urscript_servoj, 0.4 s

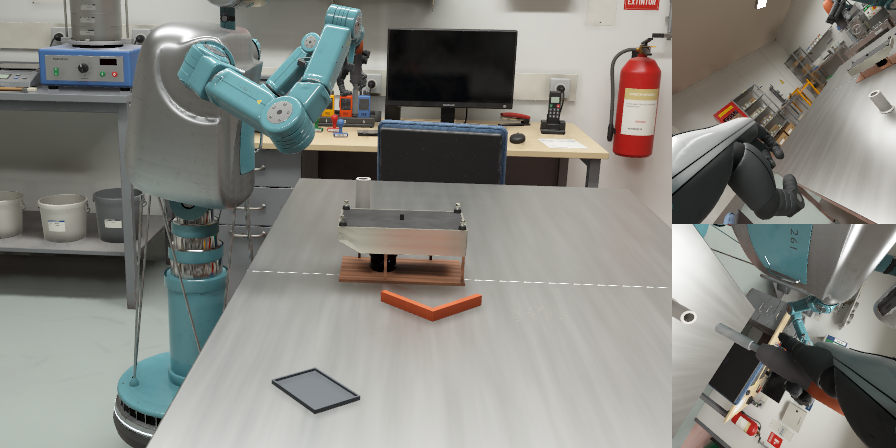R joints 72 43 -27 121 105 -70 -89, 463 -82 1148, 70 59 -40, -67 73 -9, 0, tips 64 96 80, 21 33 75, 6 33 73. L joints 1 47 53 119 97 -85 -28, 401 420 1012, 35 -24 -90, -74 52 -43, 15, tips 17 -25 106, 17 -68 108, 7 -44 74. Torso joints 240. Base. Camera 518 -2195 1323, -6 96 -26, 100 7 2
servoj([1.2502, 0.7427, -0.4732, 2.1181, 1.8290, -1.2146, -1.5562]) # right
rq_move(255) # right
set_thumb([0.064, 0.096, 0.080]) # right
set_index([0.021, 0.033, 0.075]) # right
set_middle([0.006, 0.033, 0.073]) # right
servoj([0.0100, 0.8261, 0.9165, 2.0818, 1.6912, -1.4829, -0.4968]) # left
rq_move(214) # left
set_thumb([0.017, -0.025, 0.106]) # left
set_index([0.017, -0.068, 0.108]) # left
set_middle([0.007, -0.044, 0.074]) # left
set_torso([0.240])
set_base([0.000, 0.000, 0.0000])

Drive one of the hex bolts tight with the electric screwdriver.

servoj([1.0731, 1.0287, -0.2462, 2.1557, 1.9476, -1.1988, -1.5998]) # right
set_index([0.022, 0.033, 0.067]) # right
set_middle([0.005, 0.037, 0.063]) # right
servoj([0.0095, 0.8257, 0.9166, 2.0824, 1.6902, -1.4829, -0.4968]) # left
set_index([0.017, -0.067, 0.108]) # left
